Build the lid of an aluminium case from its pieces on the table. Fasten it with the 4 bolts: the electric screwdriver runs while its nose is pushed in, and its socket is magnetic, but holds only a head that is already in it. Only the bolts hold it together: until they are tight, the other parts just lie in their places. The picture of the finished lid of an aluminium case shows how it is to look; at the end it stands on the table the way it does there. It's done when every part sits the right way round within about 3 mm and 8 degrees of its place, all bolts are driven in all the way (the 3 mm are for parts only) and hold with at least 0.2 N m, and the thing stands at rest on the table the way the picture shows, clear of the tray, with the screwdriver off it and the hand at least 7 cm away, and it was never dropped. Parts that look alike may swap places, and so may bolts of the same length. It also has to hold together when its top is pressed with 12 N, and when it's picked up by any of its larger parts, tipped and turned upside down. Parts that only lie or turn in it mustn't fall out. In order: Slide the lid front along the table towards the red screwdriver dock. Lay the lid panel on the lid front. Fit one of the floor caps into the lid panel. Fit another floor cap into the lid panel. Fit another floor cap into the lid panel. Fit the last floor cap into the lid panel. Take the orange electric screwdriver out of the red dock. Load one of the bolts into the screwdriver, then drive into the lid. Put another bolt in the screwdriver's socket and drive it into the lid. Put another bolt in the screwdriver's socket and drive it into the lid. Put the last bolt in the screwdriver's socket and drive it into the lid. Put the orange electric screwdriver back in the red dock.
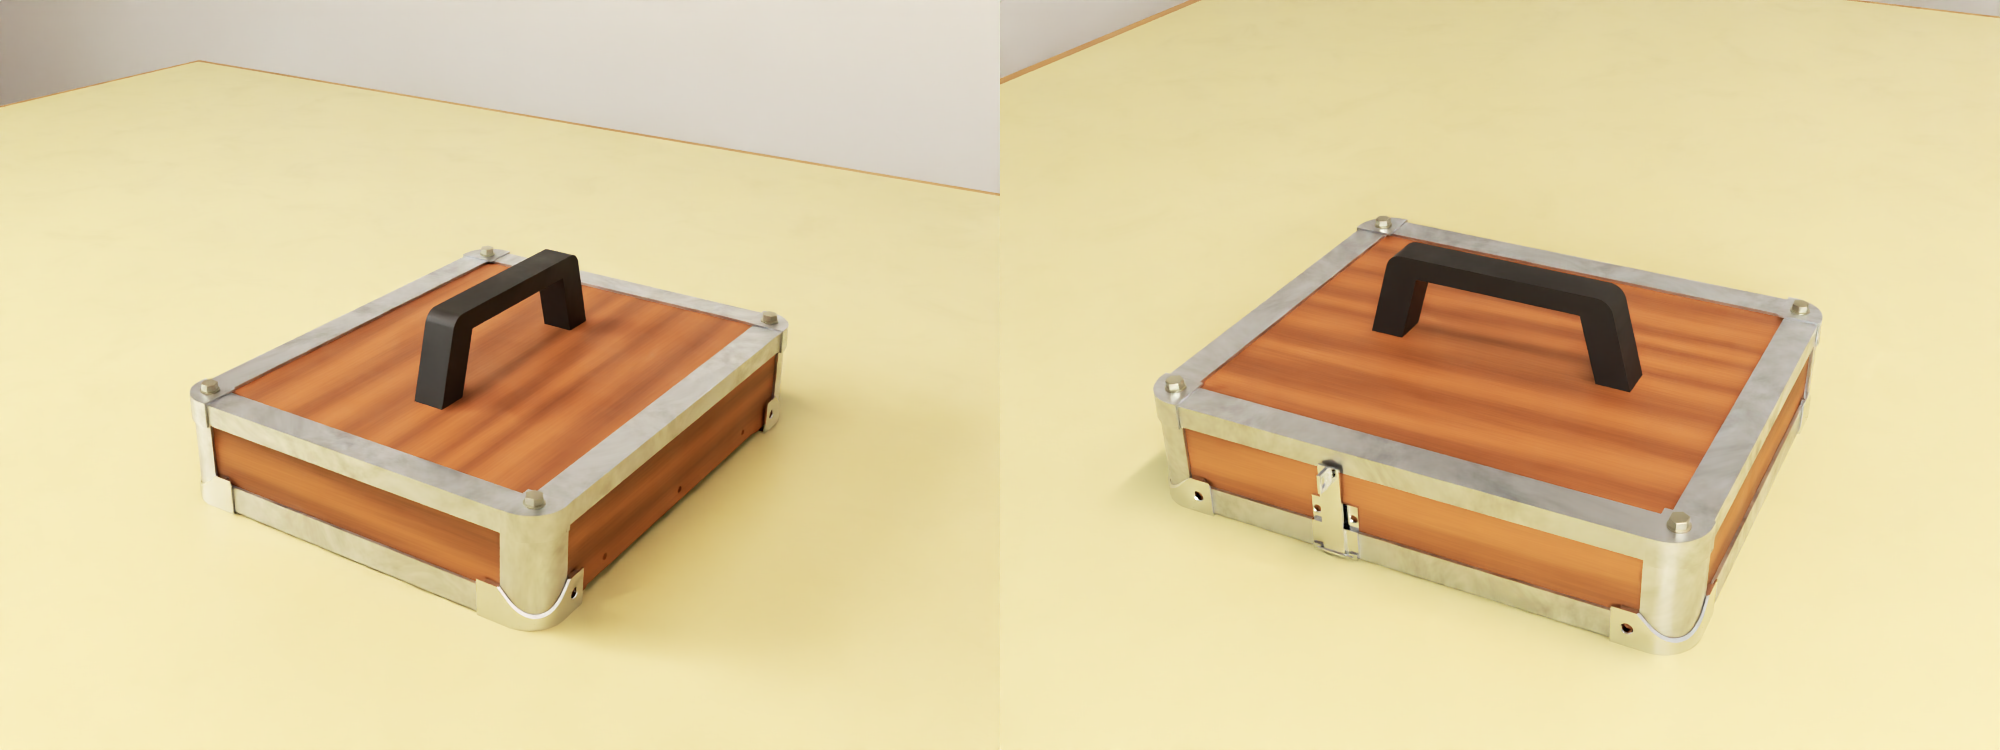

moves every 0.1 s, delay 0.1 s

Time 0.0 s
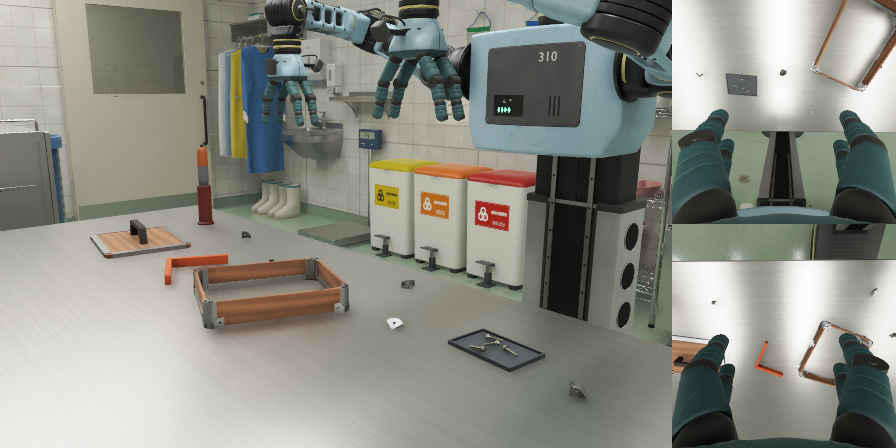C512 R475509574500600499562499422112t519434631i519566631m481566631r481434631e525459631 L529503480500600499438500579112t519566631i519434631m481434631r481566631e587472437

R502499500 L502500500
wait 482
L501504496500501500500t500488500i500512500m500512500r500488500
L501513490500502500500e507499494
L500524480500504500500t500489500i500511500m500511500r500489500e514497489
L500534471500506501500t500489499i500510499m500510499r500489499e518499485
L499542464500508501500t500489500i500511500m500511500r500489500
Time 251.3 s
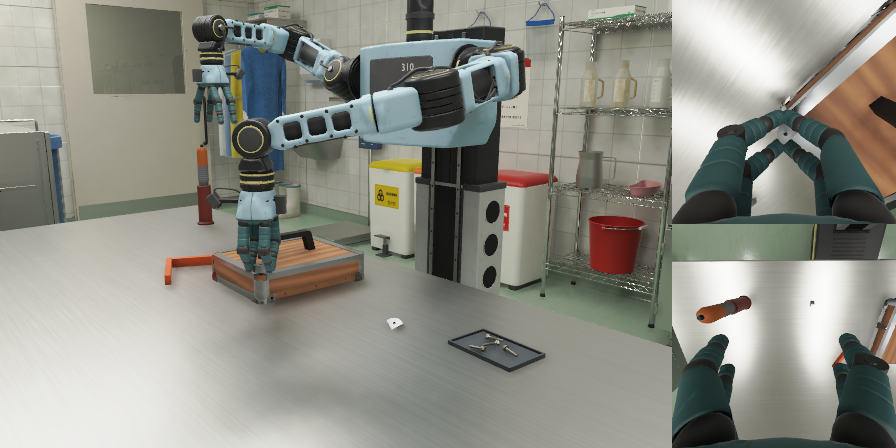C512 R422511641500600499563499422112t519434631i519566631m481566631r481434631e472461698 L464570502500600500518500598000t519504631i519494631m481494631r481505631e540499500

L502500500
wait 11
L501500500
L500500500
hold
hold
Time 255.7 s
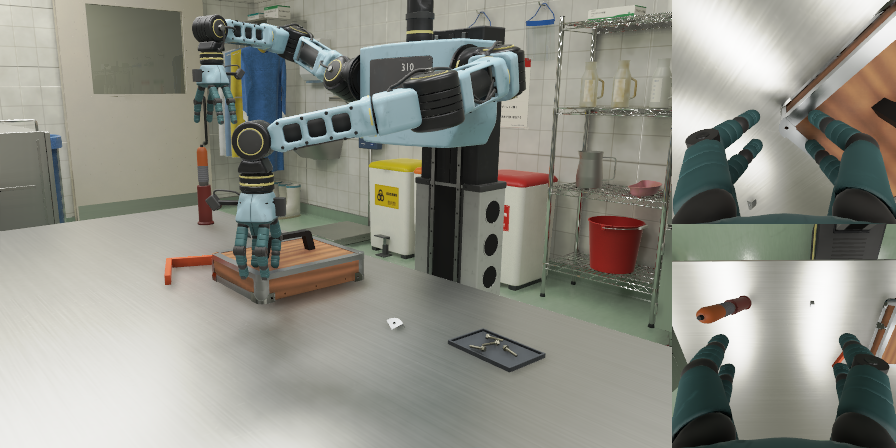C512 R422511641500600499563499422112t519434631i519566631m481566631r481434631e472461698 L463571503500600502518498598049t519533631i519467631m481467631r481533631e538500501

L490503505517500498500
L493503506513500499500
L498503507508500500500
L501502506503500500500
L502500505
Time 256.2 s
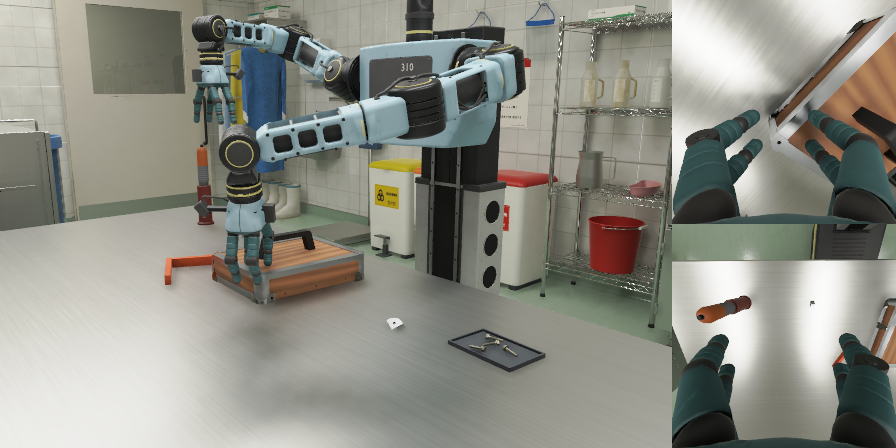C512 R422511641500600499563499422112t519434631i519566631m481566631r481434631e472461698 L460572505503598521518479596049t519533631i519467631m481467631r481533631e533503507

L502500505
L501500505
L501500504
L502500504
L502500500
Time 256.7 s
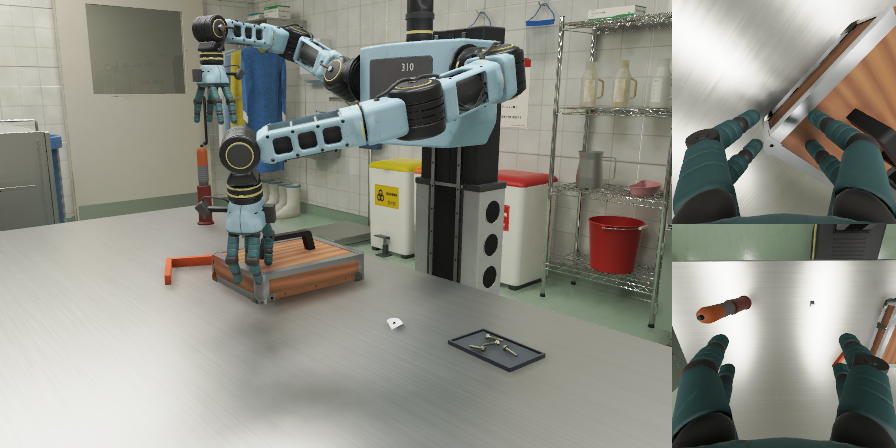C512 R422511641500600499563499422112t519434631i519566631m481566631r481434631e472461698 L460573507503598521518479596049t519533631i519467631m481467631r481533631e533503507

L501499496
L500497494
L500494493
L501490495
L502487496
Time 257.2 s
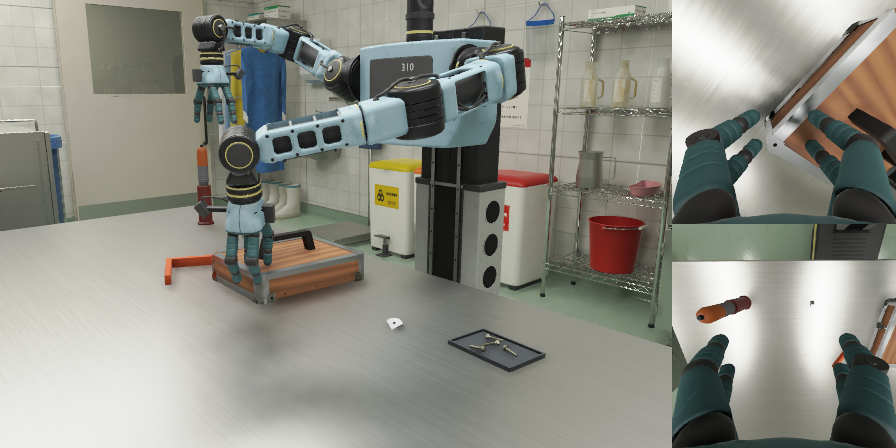C512 R422511641500600499563499422112t519434631i519566631m481566631r481434631e472461698 L460572506503598521518479596049t519533631i519467631m481467631r481533631e533503507

L502489498
hold
hold
hold
hold
hold
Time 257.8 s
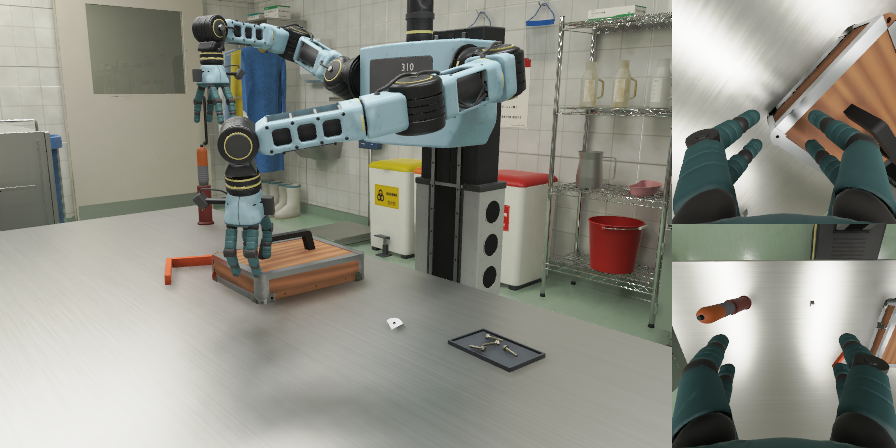C512 R422511641500600499563499422112t519434631i519566631m481566631r481434631e472461698 L460569505503598521518479596049t519533631i519467631m481467631r481533631e533501506

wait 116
L502499500
L502493501
L502485501t500497500i500502500m500502500r500498500
L508481498499501501500t500488500i500512500m500512500r500488500
L516483492499502501500t500488500
L529490486498504501500t500487500i500512500m500512500r500488500
L542498480497506501500t500494500i500505500m500505500r500495500
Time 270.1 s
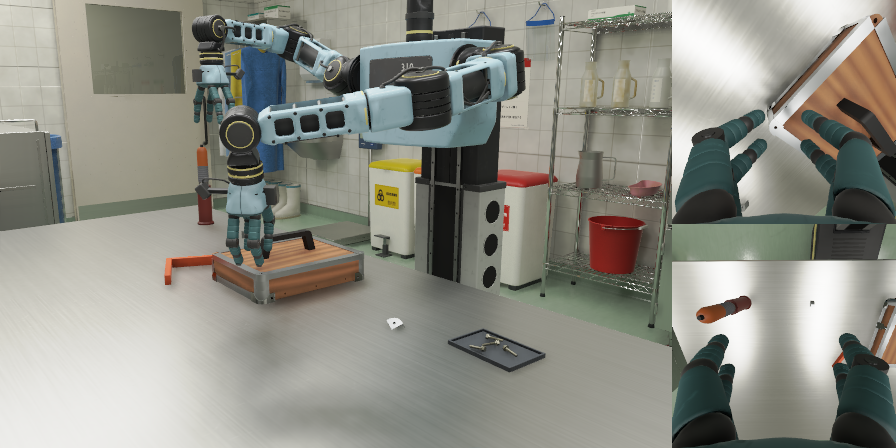C512 R422511641500600499563499422112t519434631i519566631m481566631r481434631e472461698 L462564504502598520519480596032t519523631i519475631m481475631r481525631e536499503

L552504475496507502500t500496500i500505500m500505500r500496500
L558507473496508502500t500498499i500503499m500503499
L560509472496508501500t500492497i500511496m500512496r500489497
L560510472495509501500t500486494i500520492m500520492r500480492
L560510471495509501500t500486494i500521490m500521490r500479490
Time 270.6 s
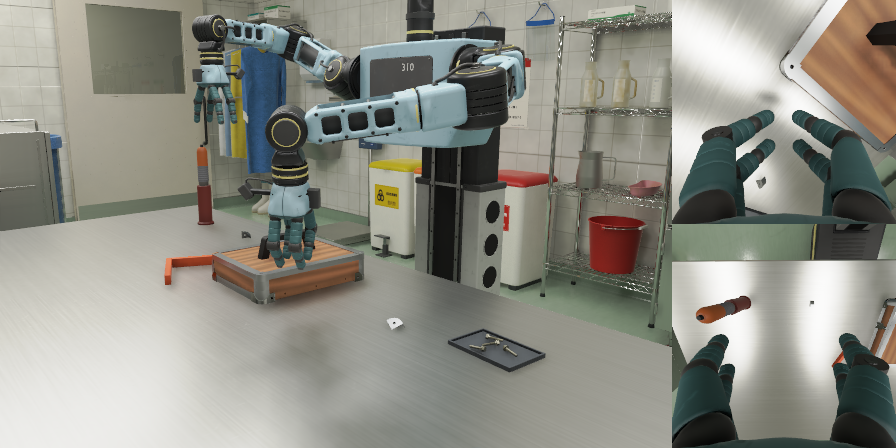C512 R422511641500600499563499422112t519434631i519566631m481566631r481434631e472461698 L484565493501599513530487594009t519512629i519486629m481487629r481514630e562498488

L561510470495509501500t500507503i500494503m500493503r500506503
L562510470496508501500
L562511470495508500500
L559510471495508500500t500503501m500495502
L554509472495508500500
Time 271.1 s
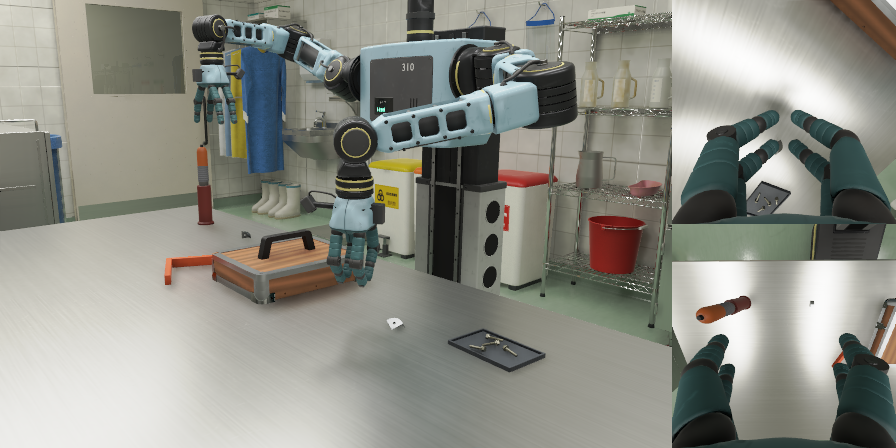C512 R422511641500600499563499422112t519434631i519566631m481566631r481434631e472461698 L510570479500600505542495590014t519516631i519485630m481485631r481515631e586497485

L546507476496507500500
L536505481497506500500
L524503488
L513502494
L505501498
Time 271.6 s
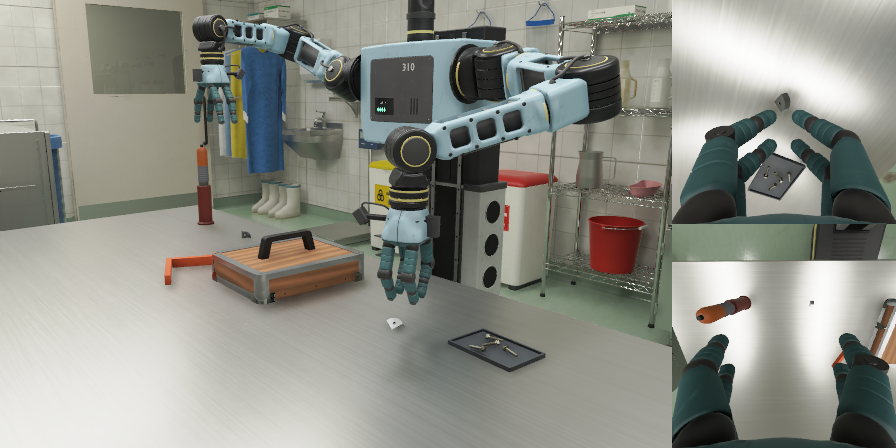C512 R422511641500600499563499422112t519434631i519566631m481566631r481434631e472461698 L526572470499600501550500587015t519516631i519484631m481484631r481516631e598495487

hold
hold
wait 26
L500501501
L496507503
L491513506
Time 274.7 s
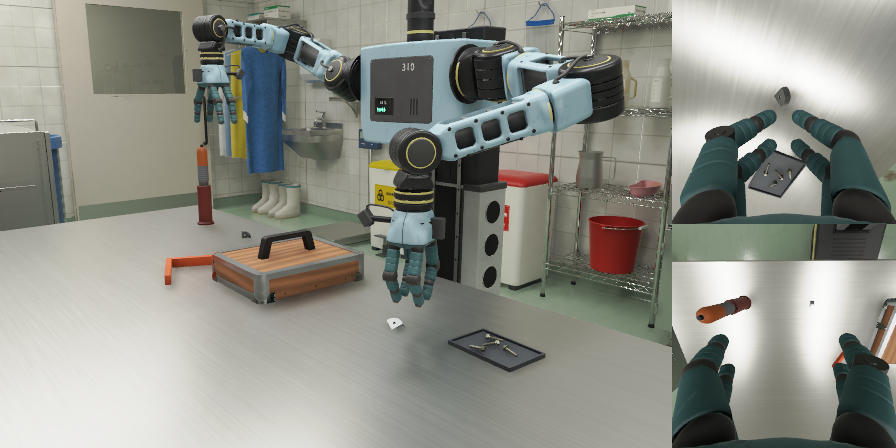C512 R422511641500600499563499422112t519434631i519566631m481566631r481434631e472461698 L526573470500600500550500587015t519516631i519484631m481484631r481516631e598495487

L487519508
L487520508
L489518507499500501500
L493514505e490503499
L497511504
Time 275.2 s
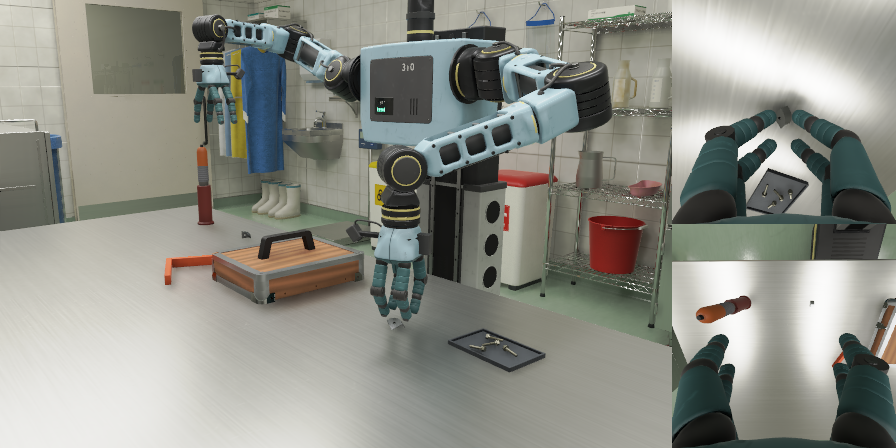C512 R422511641500600499563499422112t519434631i519566631m481566631r481434631e472461698 L521581473500600500550500586015t519516631i519484631m481484631r481516631e592499486

L500509503
L501507502
L502505503
L503502504
L504500506
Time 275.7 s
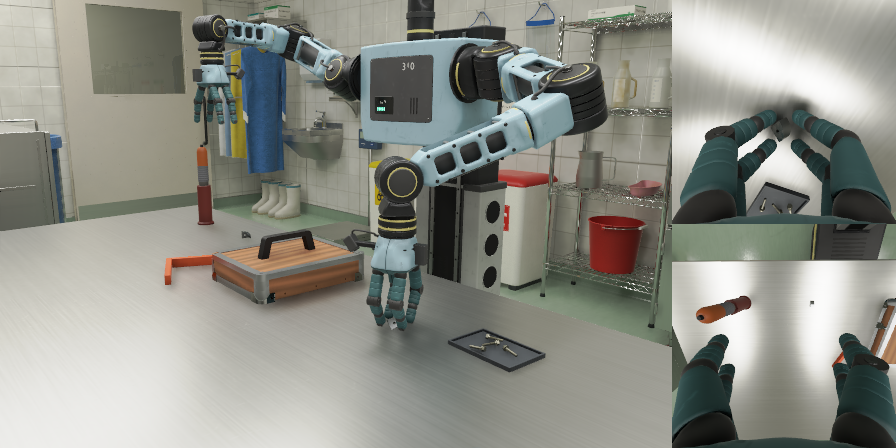C512 R422511641500600499563500422112t519434631i519566631m481566631r481434631e472460698 L521584474499600500550501586015t519516631i519484631m481484631r481516631e591499486

L505498506
L504498506
hold
L501500501
L498501497
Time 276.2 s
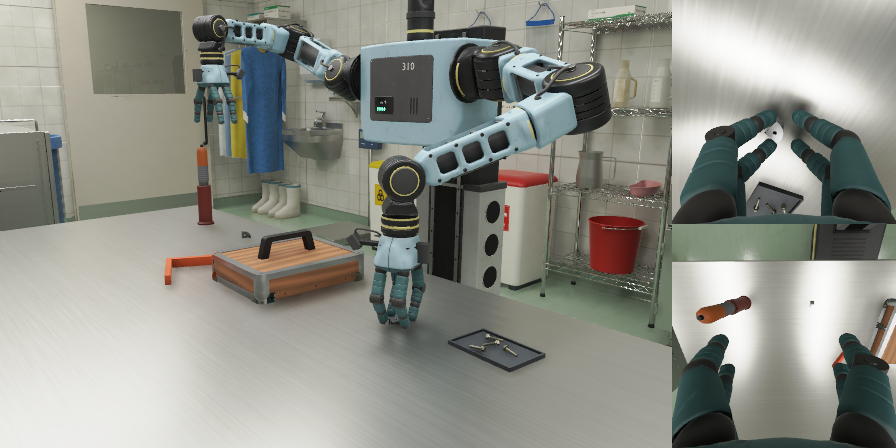C512 R422511641500600499563499422112t519434631i519566631m481566631r481434631e472460698 L522584476499600500550501586015t519516631i519484631m481484631r481516631e593499486

L497501495
L497501495
L499501497
hold
hold
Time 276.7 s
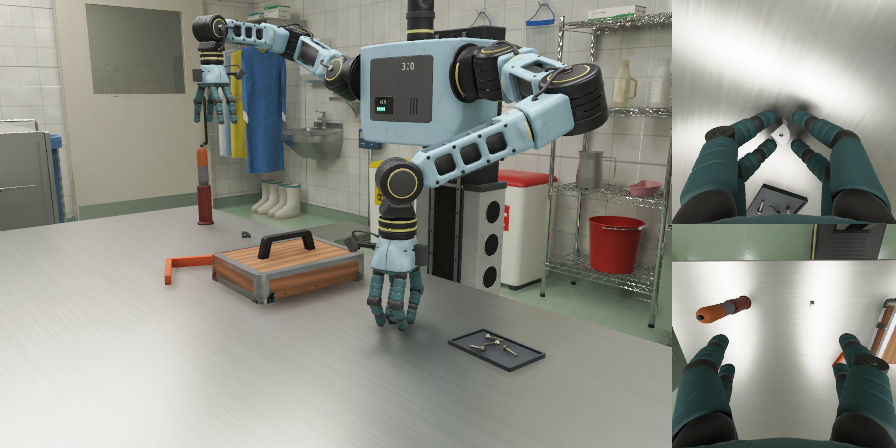C512 R422511641500600499563499422112t519434631i519566631m481566631r481434631e472460698 L521584474499600500550500586015t519516631i519484631m481484631r481516631e591499486

Lt500498500i500501500m500501500r500498500
Lt500495500i500504500m500505500r500495500
Lt500495500
Lt500495500i500504500m500505500r500495500
Lt500495500i500504500m500505500r500495500
Lt500495500i500504500m500505500r500495500
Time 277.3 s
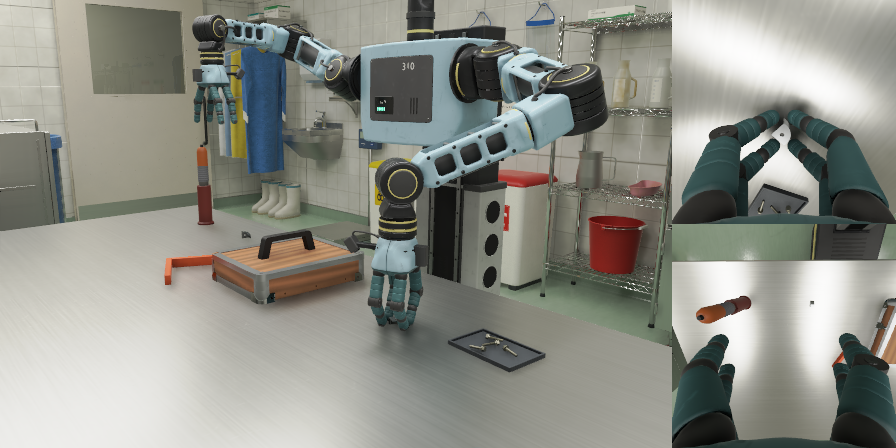C512 R422511641500600499563499422112t519434631i519566631m481566631r481434631e472460698 L521584474499600500550501586007t519511631i519488631m481488631r481511631e591499486

Lt500495500i500504500m500505500r500495500
Li500504500m500505500r500495500
Li500505500
Lt500498499i500502499m500502499r500497499
Lt500498499i500502499m500502499
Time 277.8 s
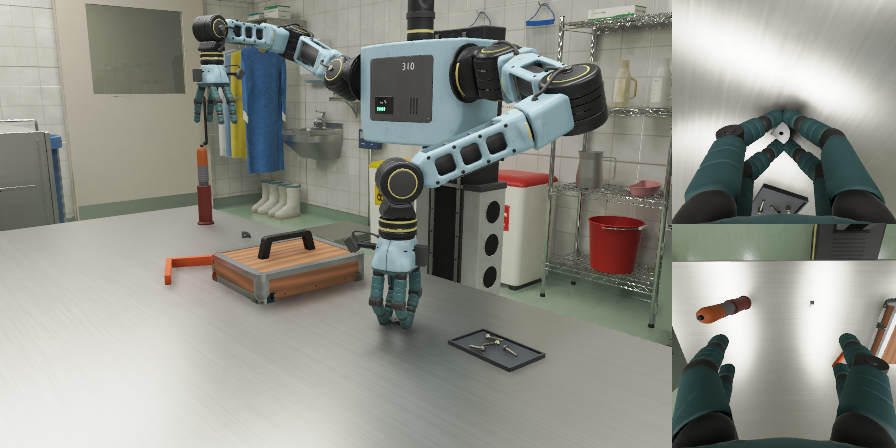C512 R422511641500600499563499422112t519434631i519566631m481566631r481434631e472460698 L521584474499600500550501586000t519505632i519493631m481495631r481505632e591499486

L501499501i500501499
L501497501m500502499
L501494501r500498499
L501491501
L501488501
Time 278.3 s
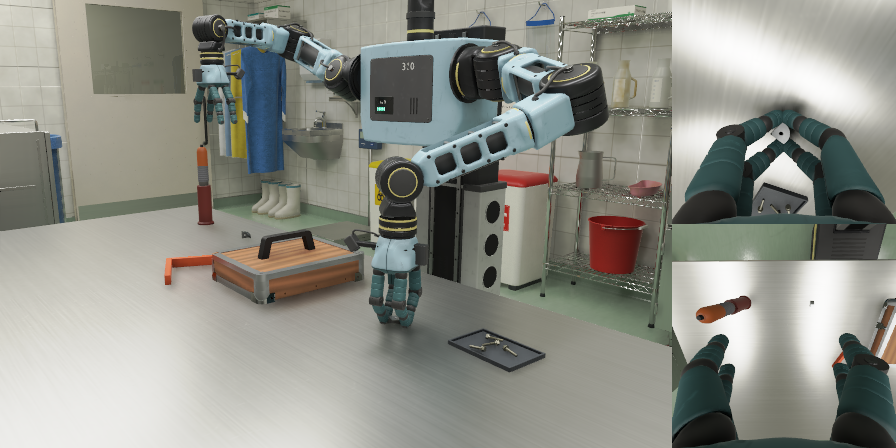C512 R422511641500600499563499422112t519434631i519566631m481566631r481434631e472460698 L521584474499600500550501586000t519504631i519493631m481495631r481505631e592499486

L501485500
L501487500
hold
hold
L500499500
